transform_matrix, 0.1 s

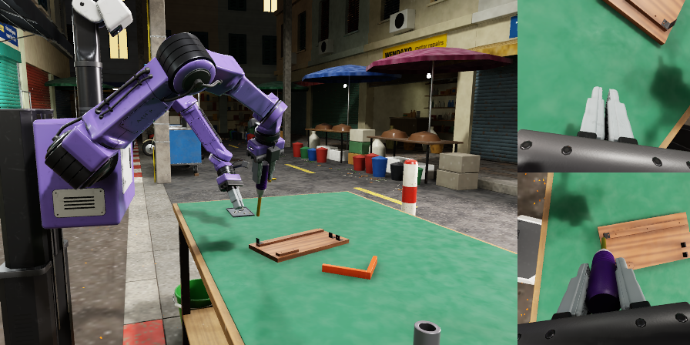R 503 13 1018, 0 44 -90, 91 37 18, 32. L 480 342 856, 26 -48 -84, -71 -68 17, 7. Base. Camera 268 -1093 1203, 20 97 -15, 98 -20 0
right matrix: -0.407 0.913 -0.004 0.503 0.820 0.368 0.439 0.013 0.403 0.175 -0.898 1.018; gripper: 0.032
left matrix: 0.652 -0.713 0.258 0.480 -0.552 -0.679 -0.484 0.342 0.521 0.173 -0.836 0.856; gripper: 0.007
base: 0.000 0.000 0.000

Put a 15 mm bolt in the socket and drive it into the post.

right matrix: -0.410 0.912 0.000 0.512 0.751 0.337 0.568 0.081 0.518 0.233 -0.823 1.008; gripper: 0.022
left matrix: 0.352 -0.917 0.186 0.499 -0.851 -0.396 -0.345 0.408 0.390 -0.037 -0.920 0.843; gripper: 0.009
